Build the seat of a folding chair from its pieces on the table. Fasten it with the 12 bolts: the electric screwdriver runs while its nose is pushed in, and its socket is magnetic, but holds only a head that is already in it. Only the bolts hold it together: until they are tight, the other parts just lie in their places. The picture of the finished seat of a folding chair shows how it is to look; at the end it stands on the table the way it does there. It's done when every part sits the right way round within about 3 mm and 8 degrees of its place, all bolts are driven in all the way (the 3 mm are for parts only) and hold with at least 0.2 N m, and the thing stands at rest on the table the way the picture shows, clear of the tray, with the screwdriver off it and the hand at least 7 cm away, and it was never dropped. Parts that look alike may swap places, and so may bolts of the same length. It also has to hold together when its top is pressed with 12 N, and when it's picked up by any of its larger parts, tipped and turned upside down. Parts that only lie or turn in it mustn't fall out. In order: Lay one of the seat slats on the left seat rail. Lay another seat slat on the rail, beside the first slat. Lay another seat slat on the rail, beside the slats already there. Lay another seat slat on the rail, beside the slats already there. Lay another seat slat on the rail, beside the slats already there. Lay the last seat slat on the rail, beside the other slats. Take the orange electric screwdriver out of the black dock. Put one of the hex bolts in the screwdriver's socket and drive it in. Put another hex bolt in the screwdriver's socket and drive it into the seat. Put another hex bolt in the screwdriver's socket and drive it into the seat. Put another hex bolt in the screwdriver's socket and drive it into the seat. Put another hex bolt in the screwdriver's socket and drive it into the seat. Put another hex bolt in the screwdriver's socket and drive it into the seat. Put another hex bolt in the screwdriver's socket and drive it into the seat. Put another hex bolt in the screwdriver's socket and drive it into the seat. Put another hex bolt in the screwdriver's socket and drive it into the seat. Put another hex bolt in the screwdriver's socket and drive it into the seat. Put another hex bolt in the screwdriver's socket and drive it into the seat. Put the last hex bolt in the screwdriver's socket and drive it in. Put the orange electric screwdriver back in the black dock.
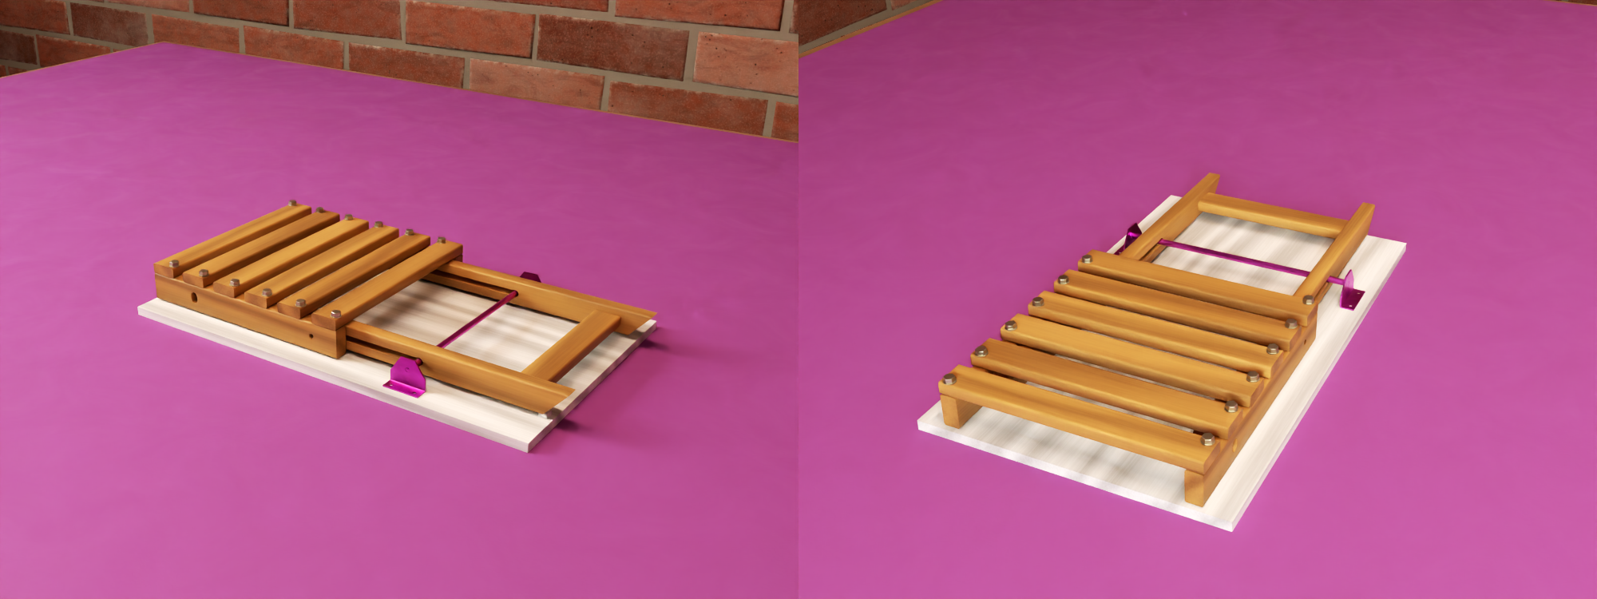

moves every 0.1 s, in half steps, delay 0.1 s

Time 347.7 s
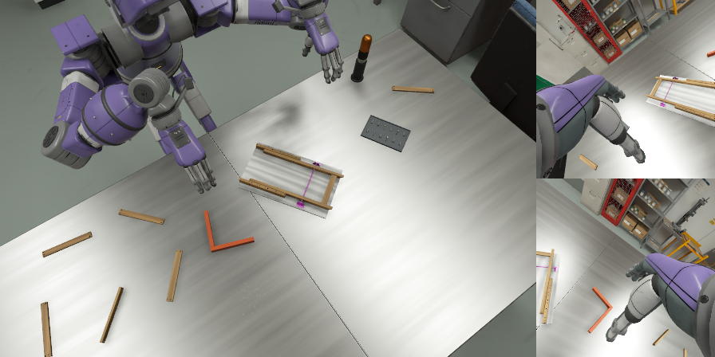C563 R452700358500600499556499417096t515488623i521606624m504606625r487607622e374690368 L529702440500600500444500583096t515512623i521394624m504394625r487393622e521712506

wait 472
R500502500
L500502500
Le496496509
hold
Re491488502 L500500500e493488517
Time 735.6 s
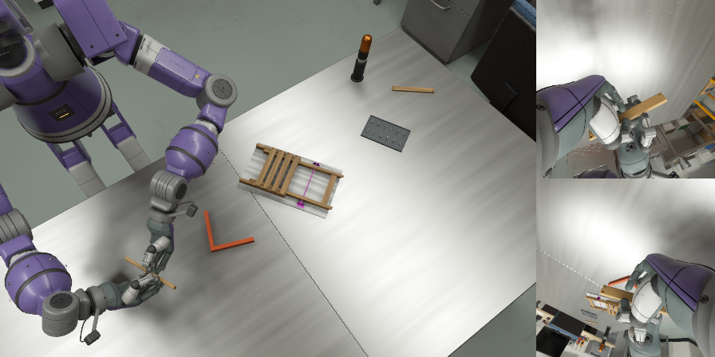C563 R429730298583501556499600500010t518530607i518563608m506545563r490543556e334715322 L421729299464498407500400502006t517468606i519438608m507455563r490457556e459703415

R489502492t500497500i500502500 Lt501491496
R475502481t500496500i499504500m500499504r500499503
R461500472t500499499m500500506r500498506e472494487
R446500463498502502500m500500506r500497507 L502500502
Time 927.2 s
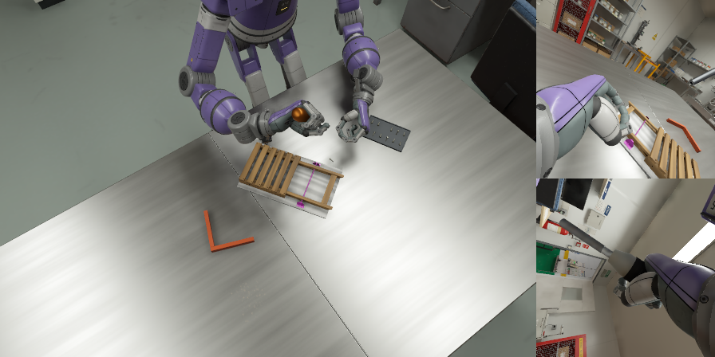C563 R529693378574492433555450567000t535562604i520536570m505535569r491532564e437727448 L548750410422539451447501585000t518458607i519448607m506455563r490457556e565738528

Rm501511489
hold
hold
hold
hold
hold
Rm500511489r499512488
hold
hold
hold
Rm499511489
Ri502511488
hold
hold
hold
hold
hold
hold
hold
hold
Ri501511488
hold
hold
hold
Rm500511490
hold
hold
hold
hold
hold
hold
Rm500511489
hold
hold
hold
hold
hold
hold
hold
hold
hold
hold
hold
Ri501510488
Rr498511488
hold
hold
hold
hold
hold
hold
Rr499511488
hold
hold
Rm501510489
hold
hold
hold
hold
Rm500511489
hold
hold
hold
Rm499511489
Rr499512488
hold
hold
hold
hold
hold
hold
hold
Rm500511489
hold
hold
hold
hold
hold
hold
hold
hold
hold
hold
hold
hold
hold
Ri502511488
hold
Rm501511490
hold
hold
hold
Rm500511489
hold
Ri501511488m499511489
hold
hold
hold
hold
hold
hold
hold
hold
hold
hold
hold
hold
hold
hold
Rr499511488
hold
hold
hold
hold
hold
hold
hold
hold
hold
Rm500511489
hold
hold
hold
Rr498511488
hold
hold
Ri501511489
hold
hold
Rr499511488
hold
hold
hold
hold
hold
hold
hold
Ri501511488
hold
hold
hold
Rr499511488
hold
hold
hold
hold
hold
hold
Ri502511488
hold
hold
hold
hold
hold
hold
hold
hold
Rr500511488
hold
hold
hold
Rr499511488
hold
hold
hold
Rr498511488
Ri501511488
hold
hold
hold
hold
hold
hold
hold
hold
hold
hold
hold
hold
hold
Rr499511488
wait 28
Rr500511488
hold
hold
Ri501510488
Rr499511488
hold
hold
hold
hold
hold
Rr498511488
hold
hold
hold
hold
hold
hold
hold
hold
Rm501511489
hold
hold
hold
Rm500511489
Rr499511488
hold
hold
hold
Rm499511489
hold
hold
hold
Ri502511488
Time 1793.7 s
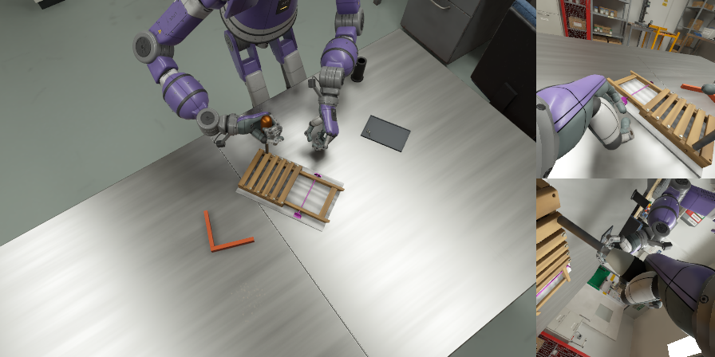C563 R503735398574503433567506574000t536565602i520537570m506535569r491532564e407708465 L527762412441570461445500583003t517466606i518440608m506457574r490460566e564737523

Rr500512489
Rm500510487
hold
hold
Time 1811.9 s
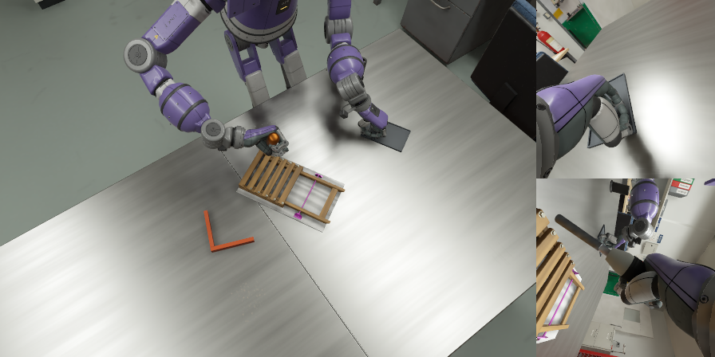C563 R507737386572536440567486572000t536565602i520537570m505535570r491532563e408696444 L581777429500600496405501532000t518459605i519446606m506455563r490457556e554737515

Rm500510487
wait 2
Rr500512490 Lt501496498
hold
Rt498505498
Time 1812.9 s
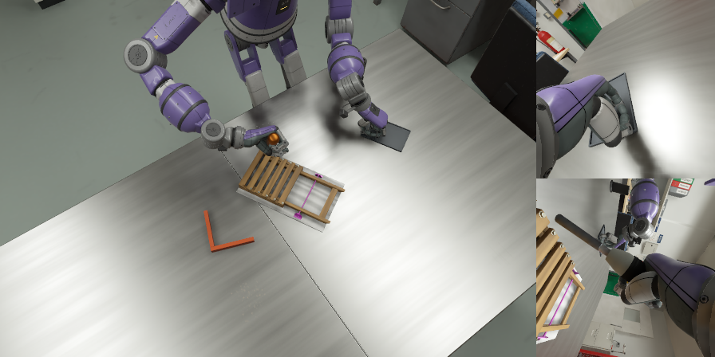C563 R507737386572536440567486572000t536565603i520537570m506535569r491532564e408696444 L581776430500600496405501532000t518459605i519446606m506455563r490457556e556737515

Ri502508485 L501474492500520502500e546494507
Rt498505496 L504472491499532504500e571490513
Rm500510487 L509472487499546506500e582486520
L510476488499558506500
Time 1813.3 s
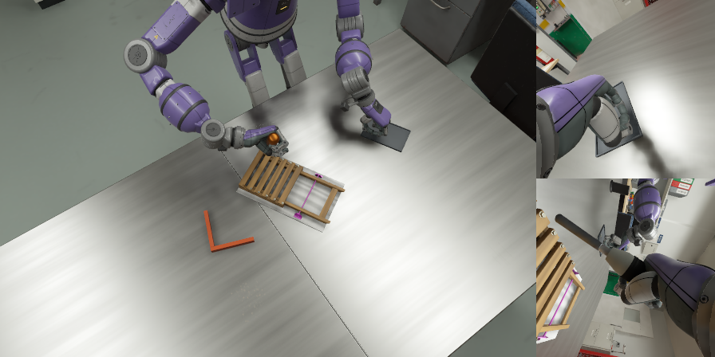C563 R507737386572536441567486572000t536565602i520537570m506535570r491532564e408696444 L582770428497600496417499555000t518459605i519446606m506455563r490457556e568735517

Rt498505497 L514478490497564506500
Rr498512490 L518476493497568504500
L524478503498570502500e583466536
L526482511496568499500
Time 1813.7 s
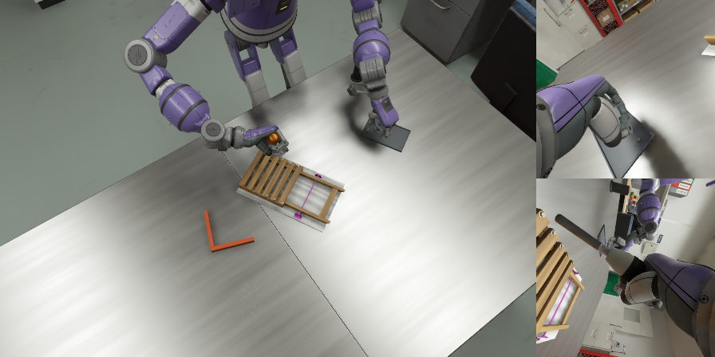C563 R507737386572536441567486572000t536565602i520537570m506535570r491532564e408696444 L585766427494600498452499588000t518459605i519446606m506455563r490457556e583730523

Rm499510487 L529484520497568495500
L530490524497568493500
L532496526500568492500
L533504529500570492500
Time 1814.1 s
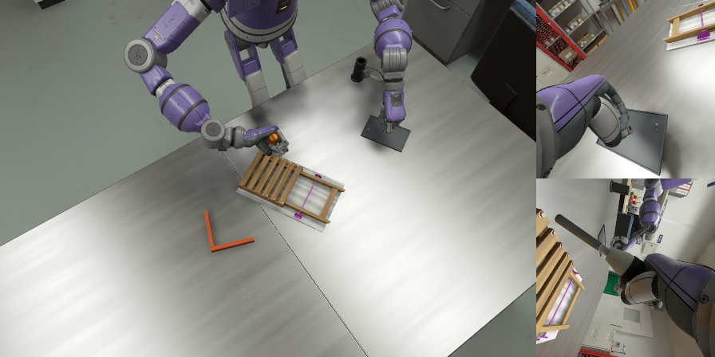C563 R507737386572536441567486572000t536565602i520537570m505535570r491532564e408696444 L591765432499600499498501600000t518459605i519446606m506455563r490457556e598721530

Rr499512490 L526510523499570496500
L522512512500568498500
L516514501500566502500
L509516494499566506500
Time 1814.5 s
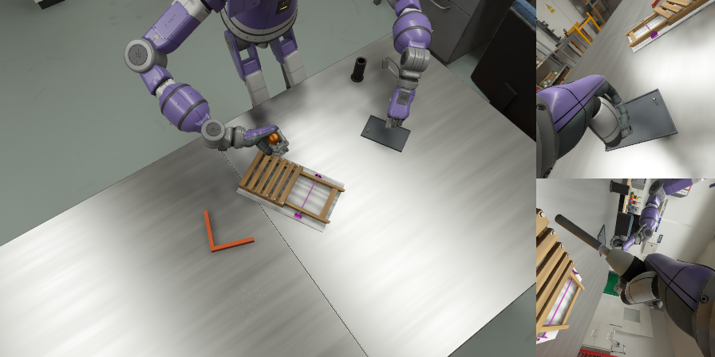C563 R507737386572536440567486572000t536565602i520537570m505535570r491532564e408696444 L595767434500600499540501592000t518459605i519446606m506455563r490457556e607712529

L500518488497560507500
Rm500510486 L497518485497554507500
L494522487499540508500
L496524487499526506500i500505498
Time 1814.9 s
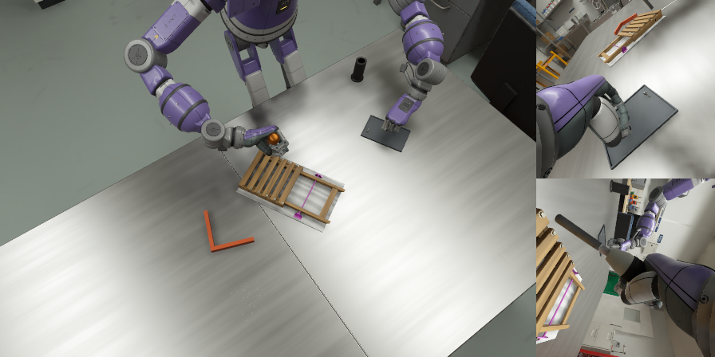C563 R507737386572536440567486572000t536565602i520537570m505535569r491532564e408696444 L595771432494600498570506571000t518459605i519446606m506455563r490457556e606712519

L498524491500514502500
L500518498
L500512500
hold
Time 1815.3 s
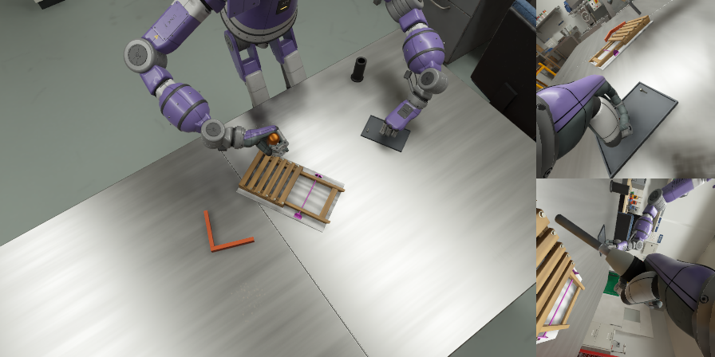C563 R507737386572536440567486572000t536565602i520537570m505535569r491532564e408696444 L594775431493600498574506567000t518459605i519447607m506455563r490457556e604712515

hold
Rm501510487
Ri501508485
hold
L500504502
L500508500
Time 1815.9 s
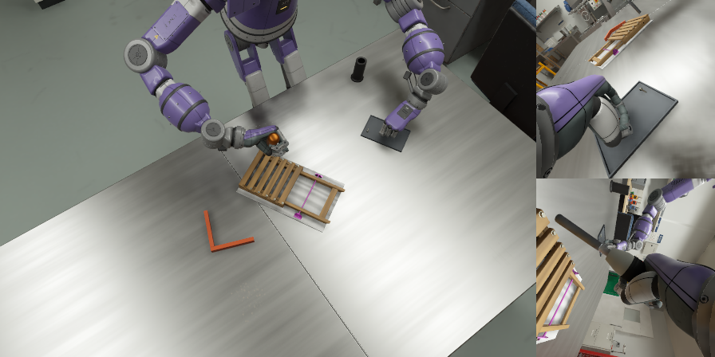C563 R507737386572536440567486572000t536565602i520537570m506535570r491532564e408696444 L594775431493600499574506567000t518459605i519447607m506455563r490457556e604713515

L500512500
Rm500510487 L500512500
L500512502
L500512502
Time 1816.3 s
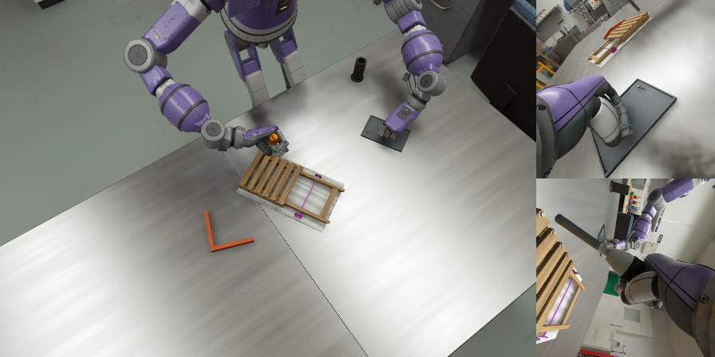C563 R507737386572536440567486572000t536565602i520537570m506535570r491532564e408696444 L594777431493600498574506567000t518459605i519447607m506455563r490457556e603713514

L500500500
Li501504498
hold
L500500502
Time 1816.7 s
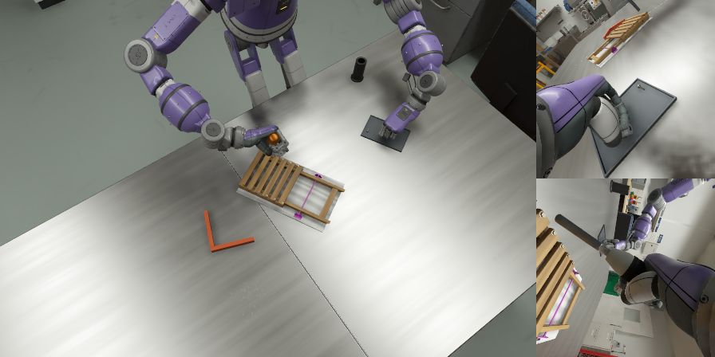C563 R507737386572536440567486572000t536565602i520537570m506535570r491532564e408696444 L594777431493600499574506567000t518460605i519447607m506455563r490457556e603713514

Rm499510486
hold
hold
Rr500512490 Lt500497499i500502499
Lt500499500i500501500
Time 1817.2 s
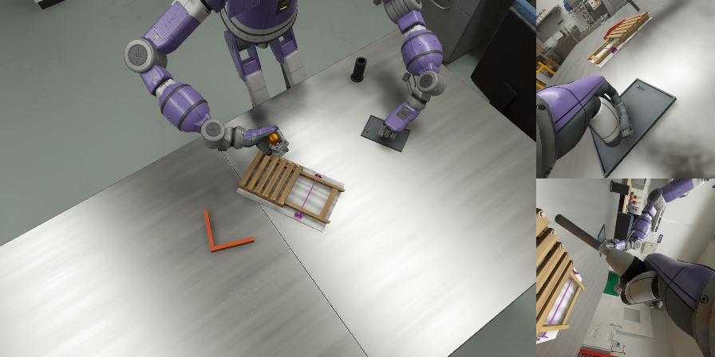C563 R507737386572536440567486572000t536565602i520537570m505535569r491532564e408696444 L594777431493600499574506567000t518460605i519447607m506455563r490457556e603713515

Lt500501500i500499500
Rr499512490 Lt500502500i500498500
Rm500510487 Lt500503500i500497500
Lt500503500i500497500m500500501
Lt500503500
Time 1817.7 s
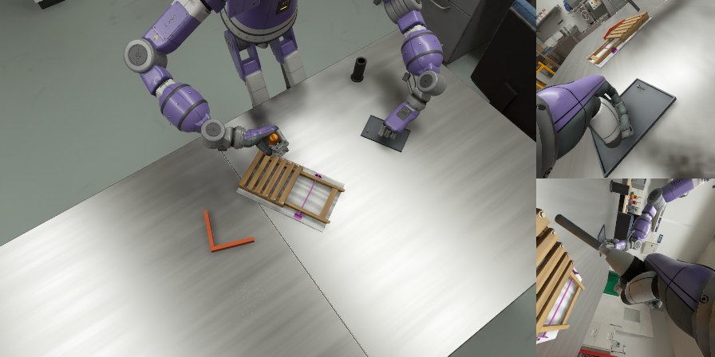C563 R507737386572536440567486572000t536565602i520537570m505535570r491532564e408696444 L594777431493600499574506567000t518463605i519443607m506455563r490457556e603713515

hold
L500496500t500503500i500498500
L500488500t500503500
L500480500t500502501m500501503r500501503
Ri502508485 L500476500i499499501m500501506r500501505
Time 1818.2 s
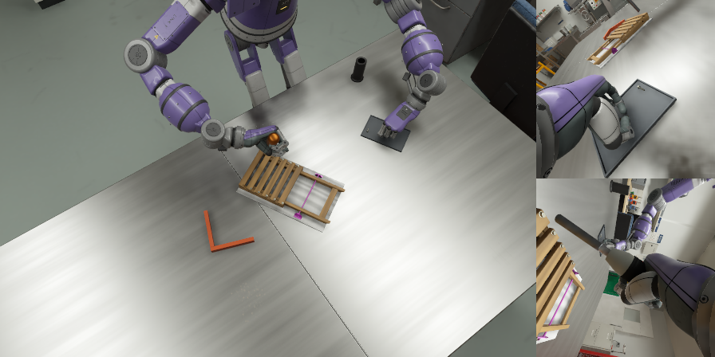C563 R507737386572536440567486572000t536565602i520537570m505535570r491532564e408696444 L594776431493600498574506567002t518466605i519442607m506455564r490457556e604713515

L502480500t499500501i499499501m500500506r500501505
Rr498512490 Li499499501m500500506r500501506
Rm501510487 Lm500500502r500501505
Lm500500502r500501504
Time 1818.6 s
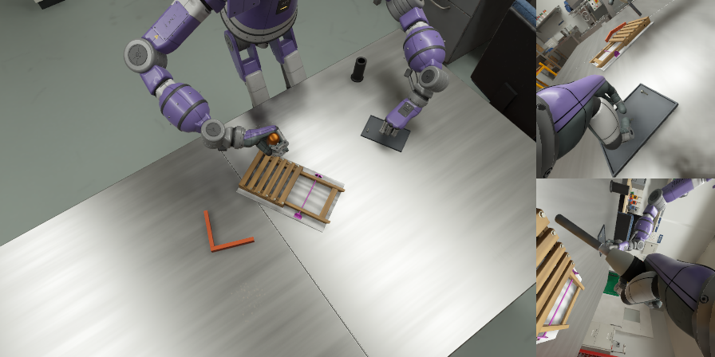C563 R507737386572536440567486572000t536565602i520537570m505535570r491532564e408696444 L595772431493600499574506567002t517466606i518440608m506456571r490459563e605712516

Lm500500502
hold
Lm500500502
hold
Rm500510486
Rr499512490
hold
hold
hold
hold
Rm499510487
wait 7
Rm500510487
hold
Rt498506497
hold
hold
hold
hold
hold
Ri501508484
Rm501510486
L500496500
L500486500
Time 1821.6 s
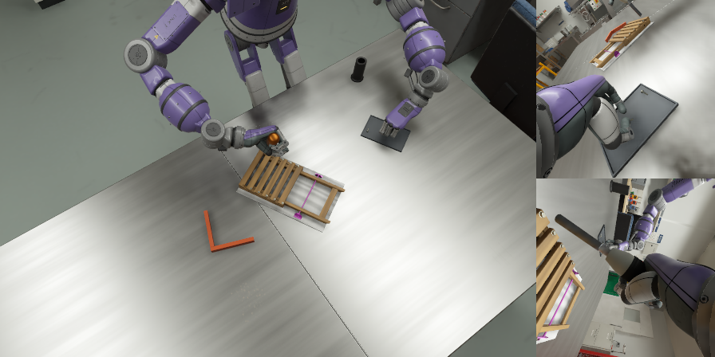C563 R507737386572536440567486572000t536565602i520537570m506535569r491532564e408696444 L594772431493600499574506567002t517466606i518440608m506456574r490460566e605712516

L500476502
L496462501498496500500
L492452500498490500500
Rm500510487 L482448499496480497500
